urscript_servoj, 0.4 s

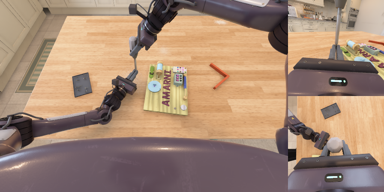R joints 98 22 -99 78 -54 25 65, 567 49 228, 0 57 -82, 100 0 1, 34. L joints 32 39 -88 90 46 -2 -131, 559 47 80, 87 -50 0, -50 -87 0, 3. Torso joints 707. Base. Head 0 62. Camera 121 1 639, 47 0 -89, 0 -100 0
servoj([1.7024, 0.3917, -1.7211, 1.3698, -0.9388, 0.4402, 1.1349]) # right
rq_move(175) # right
servoj([0.5550, 0.6821, -1.5337, 1.5712, 0.7981, -0.0346, -2.2939]) # left
rq_move(249) # left
set_torso([0.707])
set_base([0.000, 0.000, 0.0000])
set_head([-0.0012, 1.0823])

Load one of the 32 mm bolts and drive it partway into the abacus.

servoj([1.6817, 0.3917, -1.7267, 1.3686, -0.9258, 0.4265, 1.1258]) # right
rq_move(255) # right
servoj([0.5559, 0.6830, -1.5335, 1.5754, 0.7956, -0.0391, -2.2951]) # left
rq_move(242) # left
set_base([0.000, 0.000, 0.0004])
set_head([-0.0005, 1.0795])
